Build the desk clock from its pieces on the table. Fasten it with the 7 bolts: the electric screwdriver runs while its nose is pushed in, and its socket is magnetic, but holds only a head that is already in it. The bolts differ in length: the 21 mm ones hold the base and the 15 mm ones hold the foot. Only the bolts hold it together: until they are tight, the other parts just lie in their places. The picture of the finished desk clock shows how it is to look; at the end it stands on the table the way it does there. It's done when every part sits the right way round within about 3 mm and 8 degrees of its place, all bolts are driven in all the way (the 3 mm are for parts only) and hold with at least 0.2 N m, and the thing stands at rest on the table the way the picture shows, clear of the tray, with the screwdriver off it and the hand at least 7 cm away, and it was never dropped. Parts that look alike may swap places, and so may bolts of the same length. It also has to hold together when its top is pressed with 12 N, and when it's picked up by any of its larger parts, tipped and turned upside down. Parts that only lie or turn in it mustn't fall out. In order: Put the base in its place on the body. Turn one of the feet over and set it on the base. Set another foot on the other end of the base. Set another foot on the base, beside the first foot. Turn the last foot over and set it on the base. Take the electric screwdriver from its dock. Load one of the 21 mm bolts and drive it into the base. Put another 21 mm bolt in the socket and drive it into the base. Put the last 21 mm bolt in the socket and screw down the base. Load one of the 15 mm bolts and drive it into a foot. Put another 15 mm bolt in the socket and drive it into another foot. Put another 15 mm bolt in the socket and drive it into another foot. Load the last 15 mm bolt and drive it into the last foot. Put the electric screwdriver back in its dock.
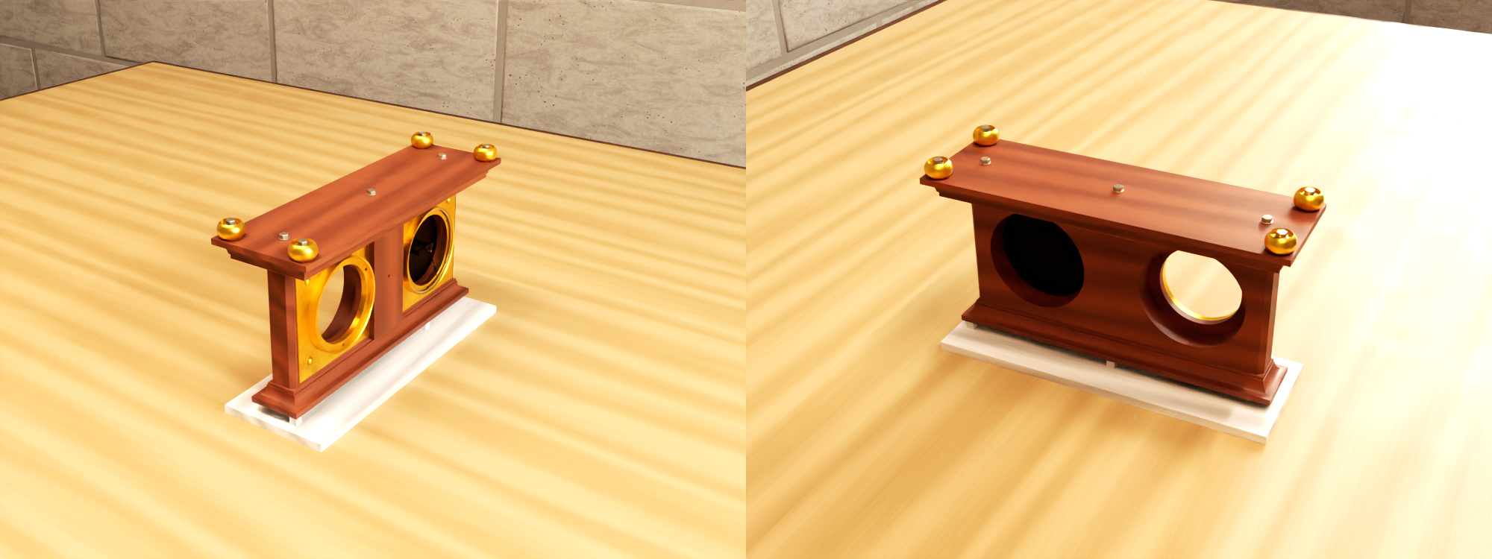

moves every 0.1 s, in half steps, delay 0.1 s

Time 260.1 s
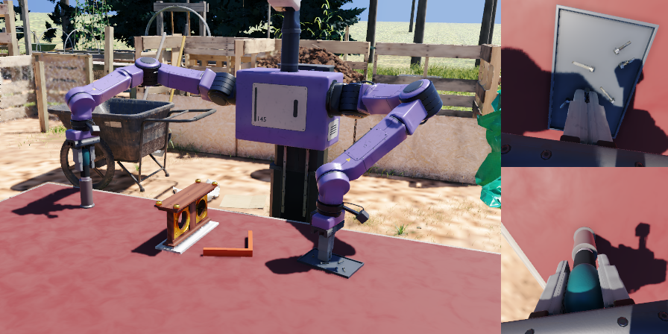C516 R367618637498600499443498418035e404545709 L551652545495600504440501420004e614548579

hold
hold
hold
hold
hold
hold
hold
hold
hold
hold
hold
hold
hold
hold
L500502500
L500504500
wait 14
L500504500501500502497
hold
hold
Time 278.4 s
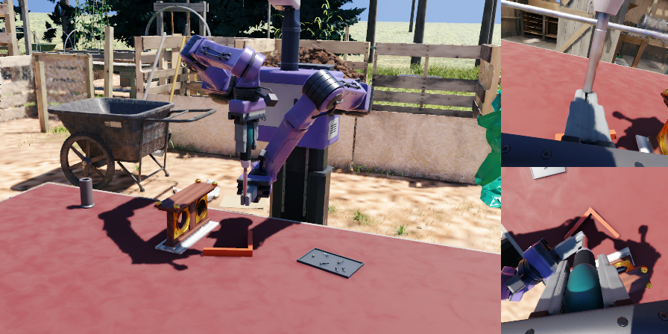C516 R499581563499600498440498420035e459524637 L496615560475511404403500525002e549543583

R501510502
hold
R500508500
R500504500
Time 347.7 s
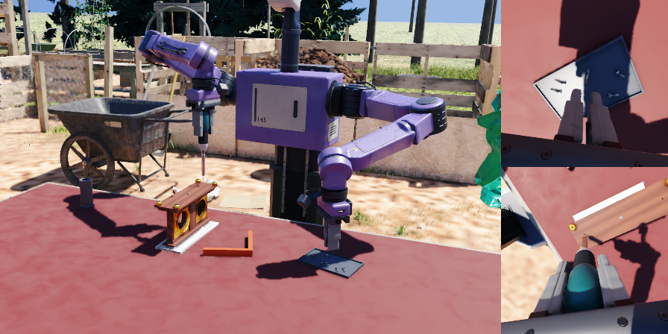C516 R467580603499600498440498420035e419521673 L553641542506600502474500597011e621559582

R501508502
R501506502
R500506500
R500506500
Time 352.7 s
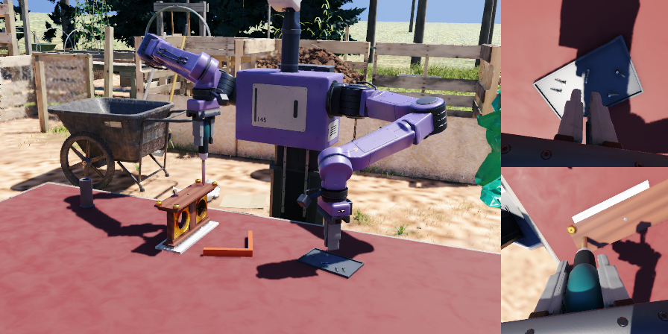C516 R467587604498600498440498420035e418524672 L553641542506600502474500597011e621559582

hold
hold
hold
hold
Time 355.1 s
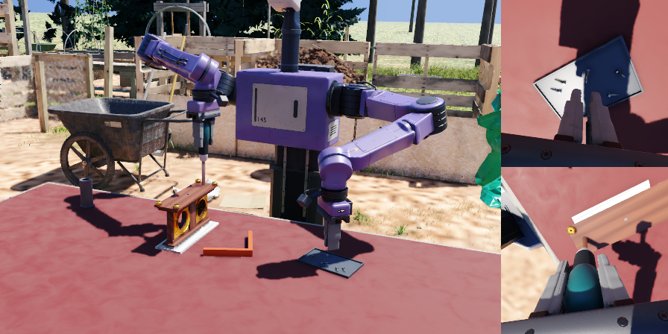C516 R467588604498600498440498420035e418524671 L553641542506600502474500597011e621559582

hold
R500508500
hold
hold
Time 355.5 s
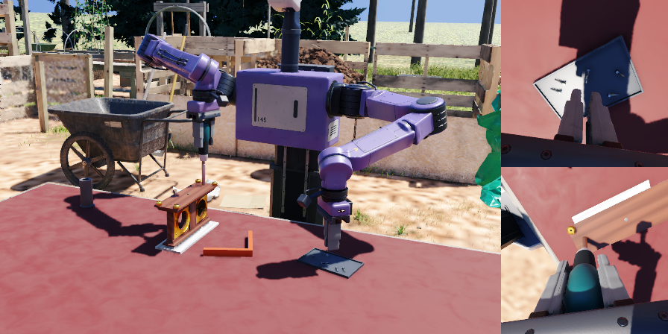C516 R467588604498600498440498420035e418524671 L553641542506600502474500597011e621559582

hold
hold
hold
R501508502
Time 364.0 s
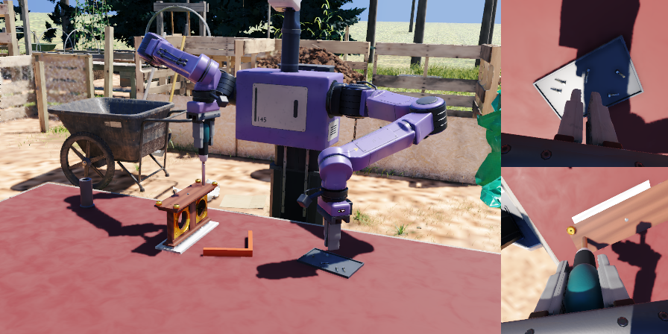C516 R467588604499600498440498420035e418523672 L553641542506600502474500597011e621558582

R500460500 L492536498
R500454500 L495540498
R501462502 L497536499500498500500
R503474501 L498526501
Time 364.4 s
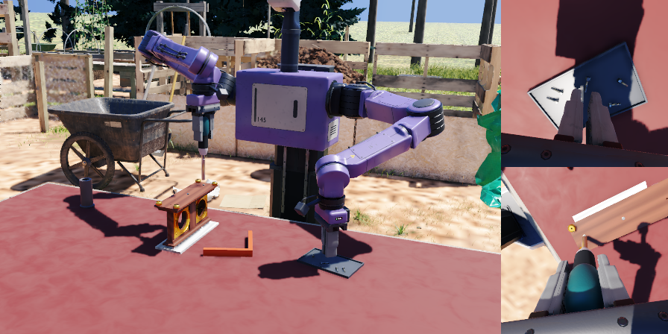C516 R467582604499600498440498420035e419521673 L552647542506600502473500596011e619560580

L500516500
L500512500
L500510500
hold
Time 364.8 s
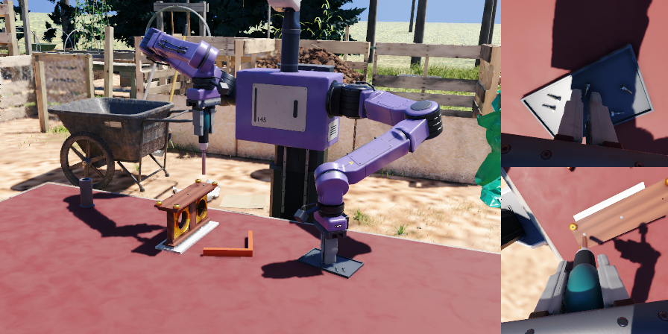C516 R467579604499600498440498420035e420520673 L552651541506600502473500596011e618561580

L500504500
hold
L500500500500500500496
hold
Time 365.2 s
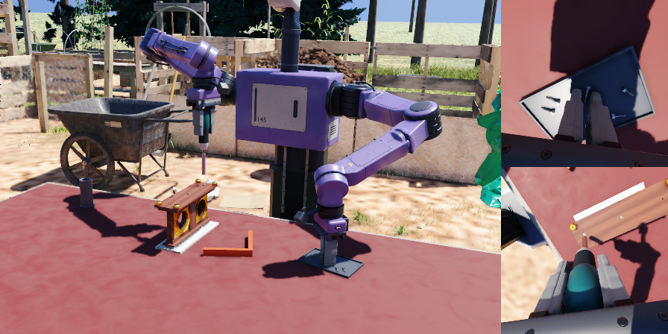C516 R467579604499600498440498420035e420520673 L552652541506600502473500596011e617562580

hold
hold
hold
L496500500
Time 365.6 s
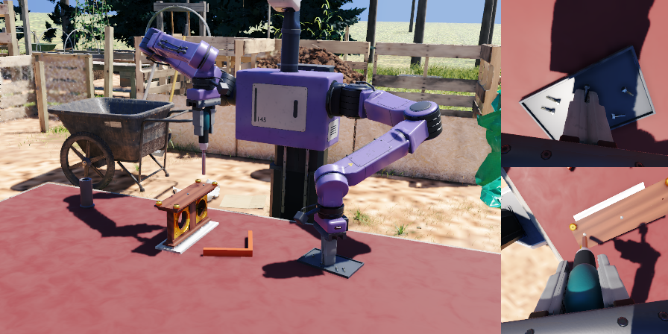C516 R467579604499600498440498420035e420520673 L552652541506600502473500596004e617562580

L493500499
L493502499
L495504498
L496506500
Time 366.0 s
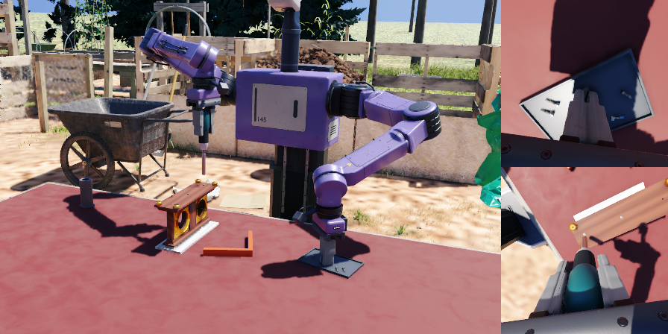C516 R467579604499600498440498420035e420520673 L551652541506600502473500596004e616562579

hold
hold
hold
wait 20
L500502500500500500497
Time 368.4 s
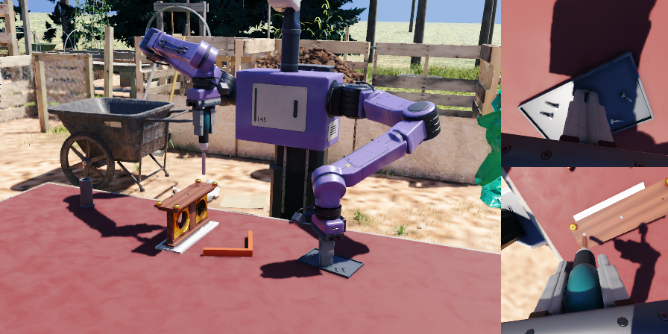C516 R468579604499600498440498420035e419520673 L550652541506600502473500596004e616562579

hold
hold
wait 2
L500502500500500500507
hold
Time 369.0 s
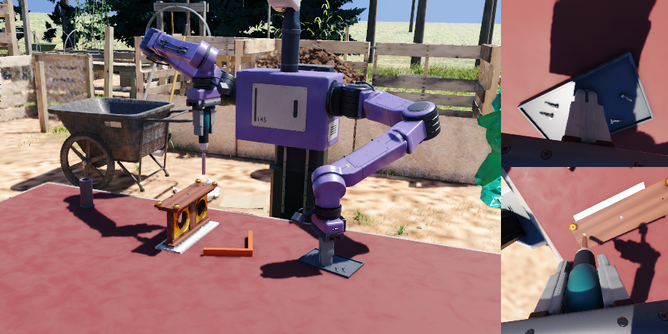C516 R468579604499600498440498420035e419520673 L550652541506600502473500596002e616562579

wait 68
R502498499
R507498492 L500494500
R516496483 L500486500500498500500
R529494464 L496472502498494501500
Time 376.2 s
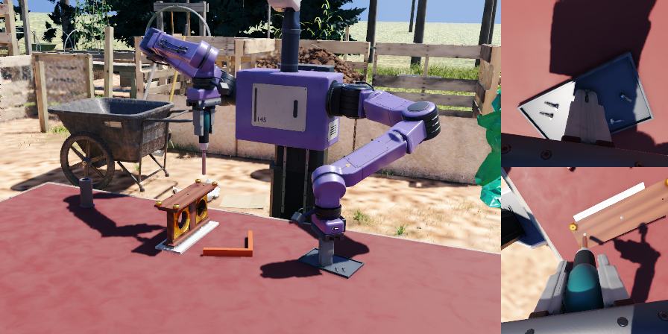C516 R468579603499600498440498420035e420520673 L550652541506600502473500596002e616562579

R540494447 L492464506498488501500
R553494429 L482458512499478503500e505490502
R561494420 L471458518499470503500
R568492414 L463462520498464505500
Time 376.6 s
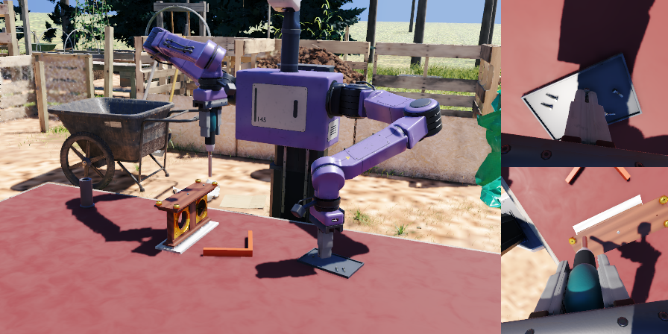C516 R474578595499600499440498420035e426519664 L549646542505600501466500594002e617560579

R569492413 L458464520497462506500
R568492411 L456470523496460509500
R568494411 L453472523492460511500
R563494419 L453474523489460513500
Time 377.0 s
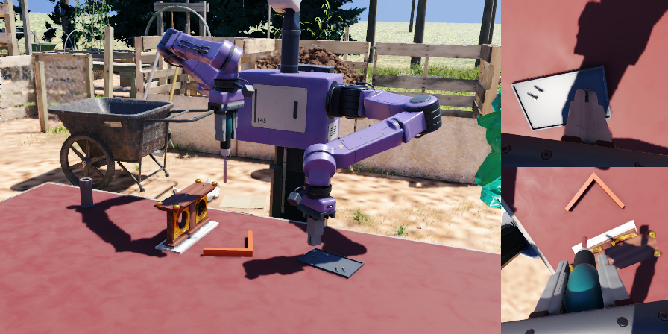C516 R486577579499600499440499420035e440520649 L541640545501600500445500583002e616557579

R553496433 L452472521487462514500
R538496453 L452472521484464517500e500494500
R523496472 L450474520480468518500
R510496485 L452476521477470517500
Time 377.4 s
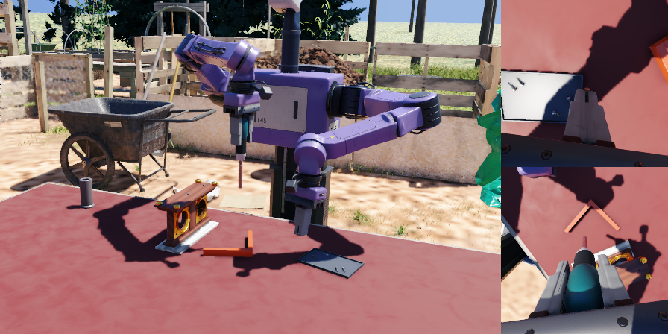C516 R497577566499600499440499420035e455523639 L532635548493599492426501567002e615554579

L451478519475472518500
L455478517472474520500
L455480517469476519500
L458480515466478518500
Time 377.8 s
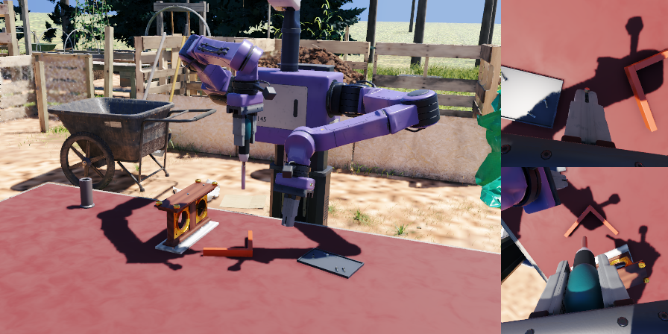C516 R498577564499600498440498420035e458524638 L523630551485596474415501552002e614553578

L457482514466480518500e468504487
Re501502502 L459482513466482516500
L462482513464484517500e457508487
L465484514461486516500
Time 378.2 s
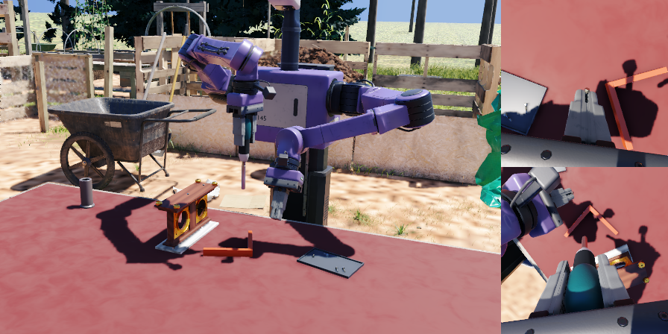C516 R498576564499600498440498420035e457523638 L515627553480586453408501540002e609553576

L464480513460488514500
L465482514460488514500
L465484514460490514500e434522487
L466486513460492514500
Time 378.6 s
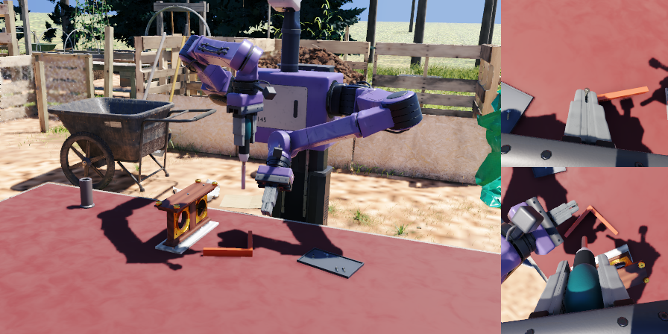C516 R498576564499600498440498420035e458524638 L509623555478570432405501532002e599554573

L468484512459494513500
L470484511457494514500
L470484511456496512500
L470486511458496511500e444552505
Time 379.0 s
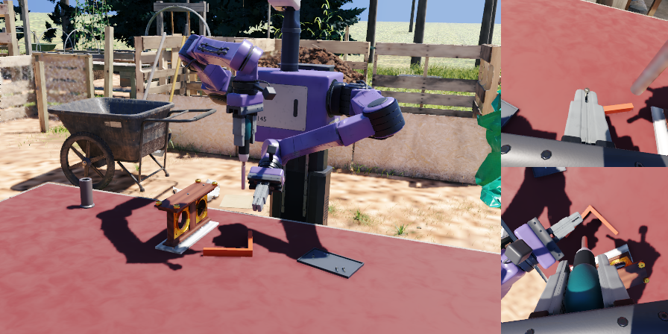C516 R498577564499600498440498420035e457524638 L503620557476548416404501528002e587559572

L471488513458498511500
L475490513463498511500
L480492513468500508500
L485494510476500506500
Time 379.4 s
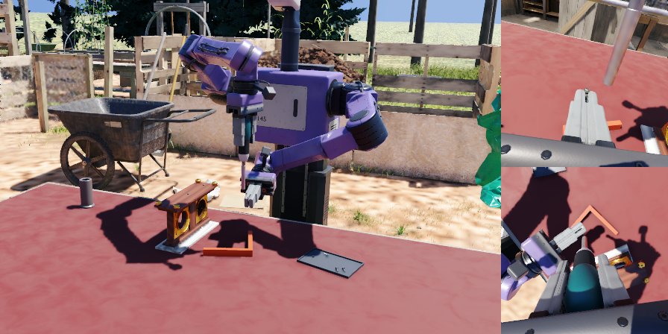C516 R498577564499600498440498420035e457523638 L498617559475523406403501526002e577569573

L490496507484500504500
hold
L499498503
hold
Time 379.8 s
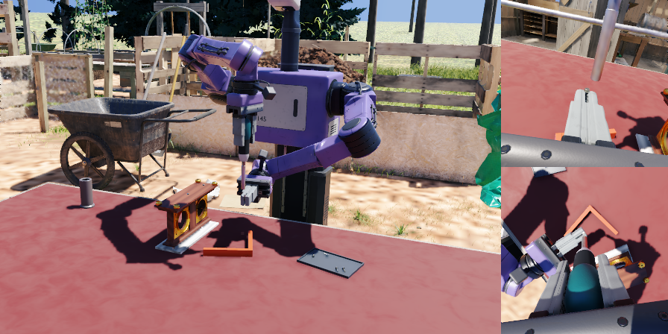C516 R498577564499600498440498420035e457523638 L496616560475511404403501525002e574573575

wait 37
R503500501
R504504500
R506508499
R505508497
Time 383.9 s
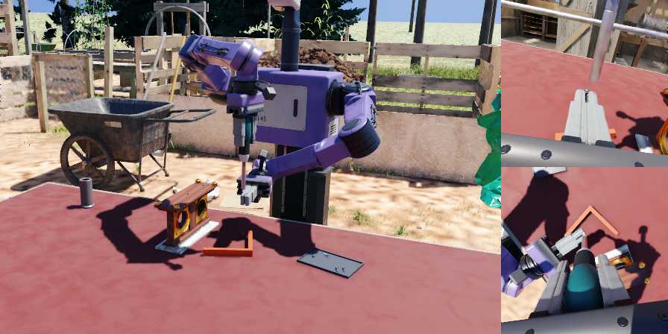C516 R498577564499600498440498420035e458524638 L496615560475511404403501525002e574573575

R504508498
R502508499 L500498500
R502508499
R500508500
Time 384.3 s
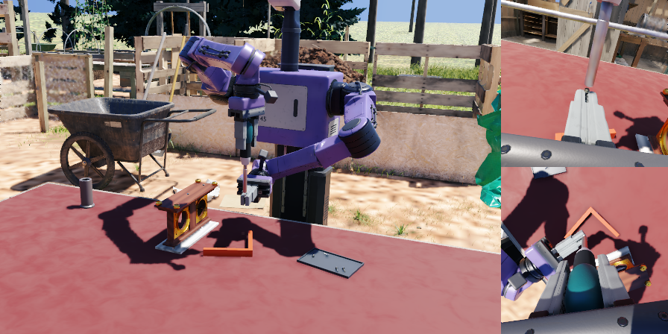C516 R499579563499600498440498420035e458525637 L496615560475511404403501525002e574573575

R500508500
R498508501
R500508500
R500508500 L500498500498498501500
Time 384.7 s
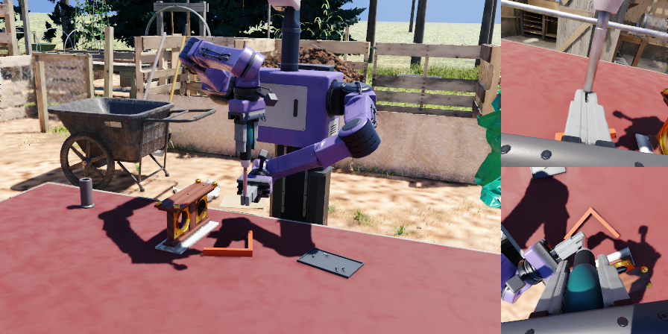C516 R499580563499600498440498420035e458525637 L496616560475512404403501525002e574573575

R501510502 L500496500
R501510502
R499510503
hold
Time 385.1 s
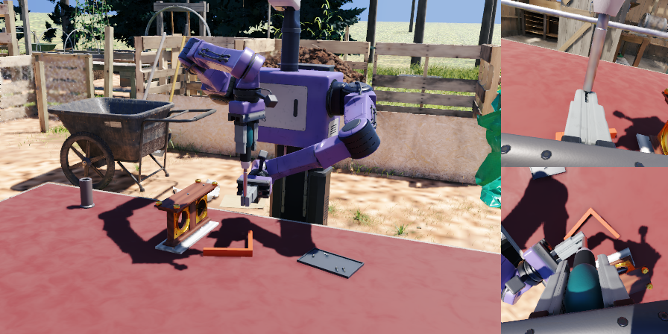C516 R499581563499600498440498420035e457526637 L496616560476512404403501525002e574574575

R501504502
R501500502
R503498501
R501496502
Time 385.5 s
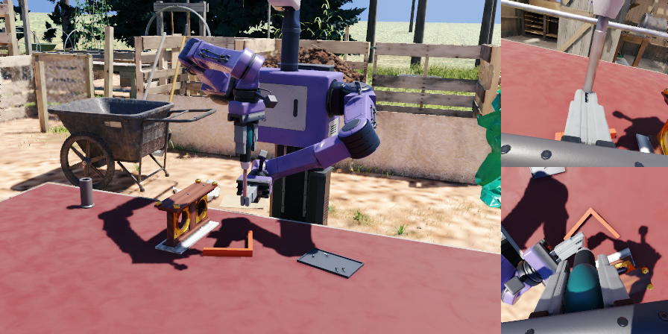C516 R499581563499600498440498420035e457526637 L496616560476512404403501525002e574574575

hold
hold
hold
hold
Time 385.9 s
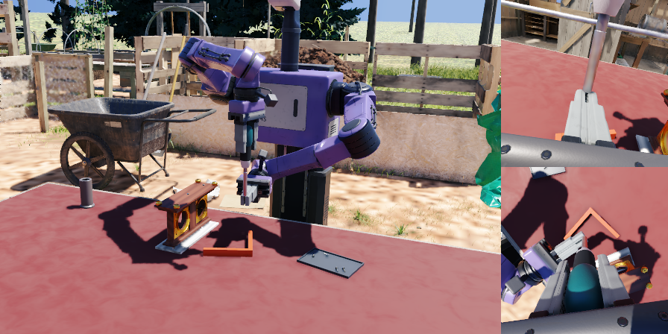C516 R499581563499600498440498420035e458526637 L496615560476511404403501525002e574574575

hold
hold
R501500502
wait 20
L500498500500500500514
L500498500500500500509
R499498503
hold
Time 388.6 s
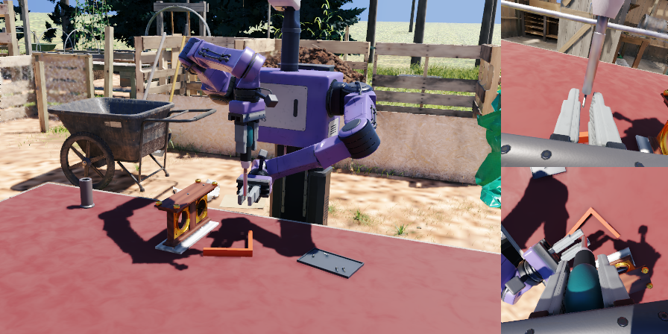C516 R499581563499600498440498420035e458526637 L496615560476511404403501525012e574574575

hold
R500496500
hold
hold
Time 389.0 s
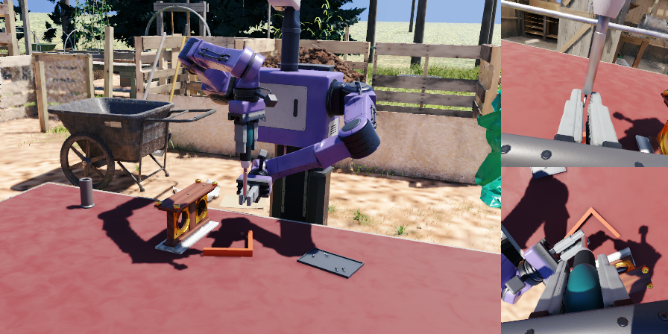C516 R499581563499600498440498420035e457526637 L496615560476511404403501525011e574574575

L501500502
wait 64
R500492500 L503500505
R498484501 L504500512
R491472500 L511502517506500499500
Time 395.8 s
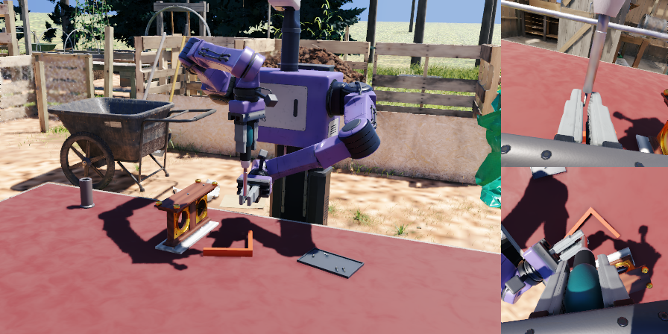C516 R499581563499600498440498420035e458525637 L496615561476511404403501525011e574574575

R479464500 L518506517512500498500
R456466498 L526510511522500495500
R433472497 L531514504529500491500e536474490
R407486495 L536520495537500489500
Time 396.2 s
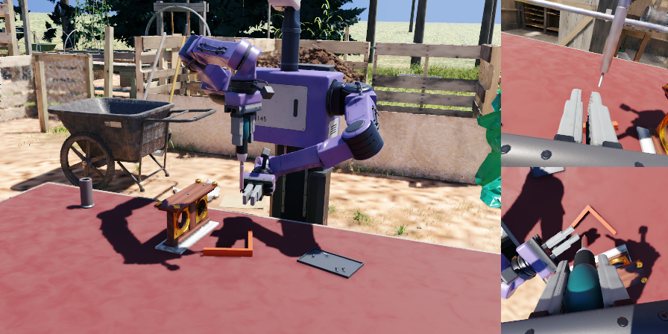C516 R496575563499600498440498420035e457523638 L499617563476518405403500525011e577574574

R390494493 L537522489542500489500
R383502492 L538524487542498489500
R381504493 L541524487542498489500e562458497
R384504494 L544524488544498488500
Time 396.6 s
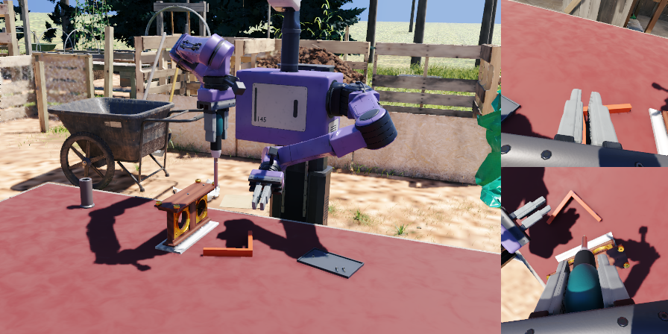C516 R477574562499600498440498420035e449524641 L505621562478542412403501525011e585565572

R388504494 L543522486544500490500
R404504494 L542520489544500490500e571474510
R423504496e486514503 L542520489543500491500
R448506496 L543522491543498491500
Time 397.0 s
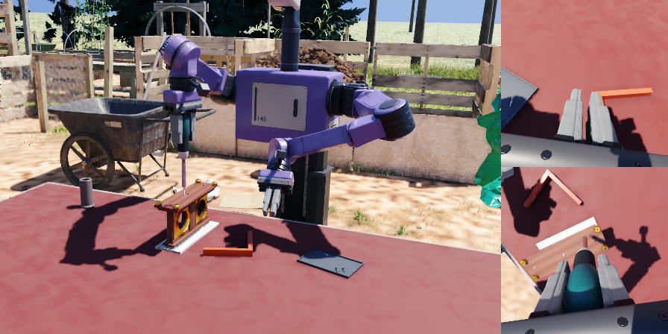C516 R456575560499600499440498420035e442525643 L513626559482566427403501525011e598559573

R472510499 L544522490543500491500
R491506500 L542518489544500490500
R498508501 L542518489544500488500
R501506502 L540518490544498488500
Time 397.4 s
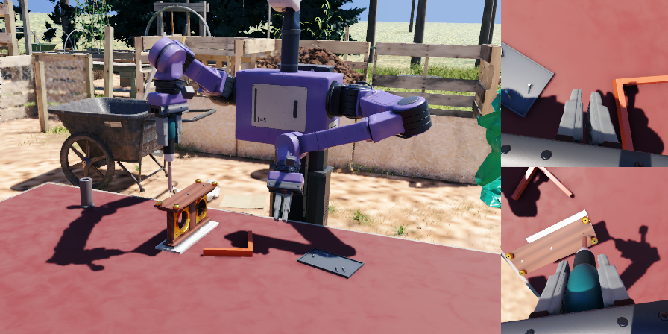C516 R449577560499600499440498420035e441528643 L521631558487584448403500524011e609558576

L540516490542498489500
L541516492543498491500
R501498502 L542516494543500491500
R501498502 L544516493544500490500
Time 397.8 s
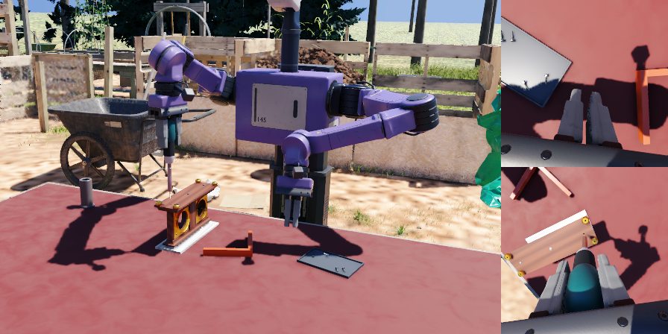C516 R449578560499600498440498420035e441528643 L528635556493596472403500524011e614556578

L544514493544500488500
L544514493544500488500e502510499
L542514494542498489500
L540514495540498490500
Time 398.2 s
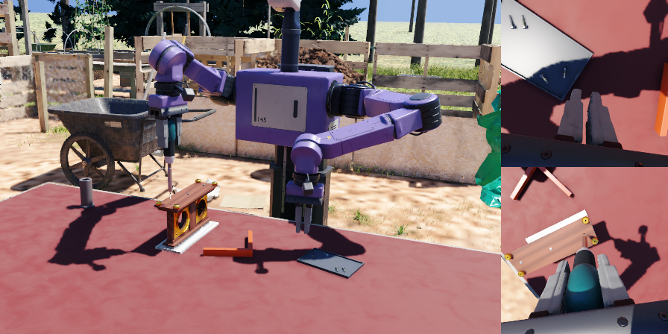C516 R449578560499600498440498420035e440528643 L536638556500600499403500524011e616556579

L536510495535500493500
L527506495527500495500
L517504498518500495500
L509504500510500497500
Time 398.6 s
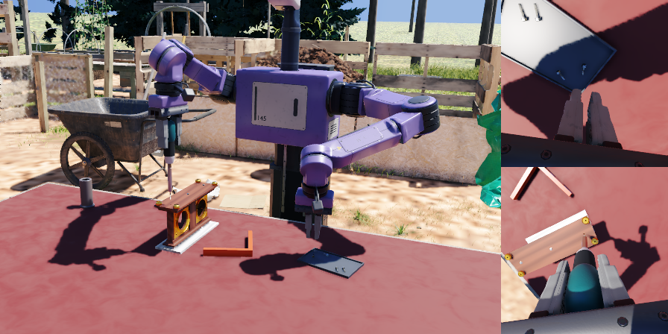C516 R449578560499600498440498420035e440527643 L543640555505597522403499523011e615558578

hold
hold
hold
hold
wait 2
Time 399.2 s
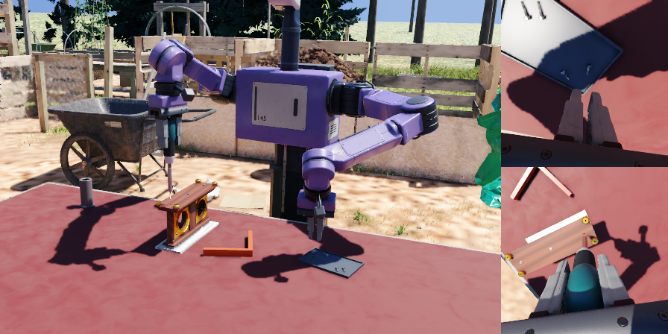C516 R449578560499600498440498420035e440527643 L544640555506596526403500523011e614558578

hold
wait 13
R501500502
R501504502
R501508502
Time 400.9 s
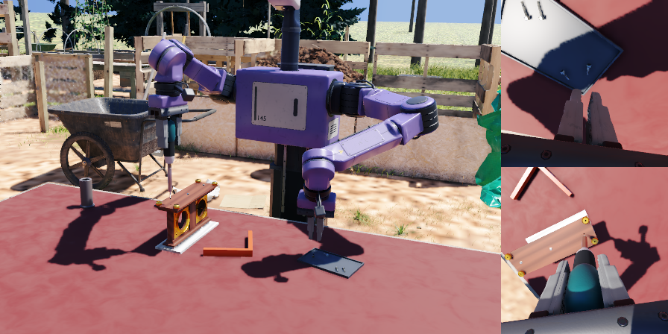C516 R449578560499600498440498420035e440527643 L544640555506596526403500523011e614558578

R501508502
R501508502
R503508501
R503508501
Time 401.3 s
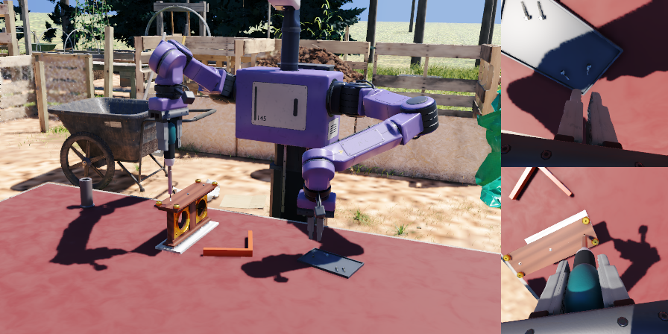C516 R449580560499600498440498420035e439528643 L544640555506596526403500523011e614558578

R503506501
R501506502
R499506503
R499506503
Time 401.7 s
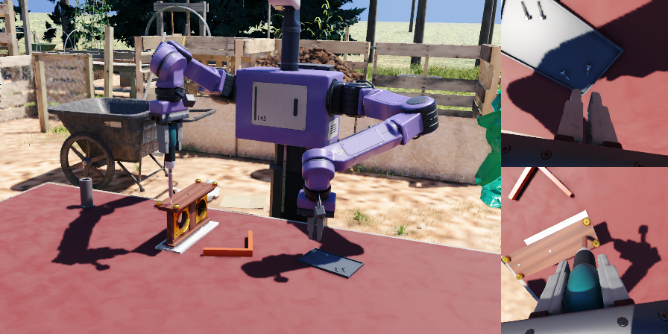C516 R450582560499600499440498420035e439528643 L544640555506596526403500523011e614558578

R500504500
R500504500
R501504502
R501504502
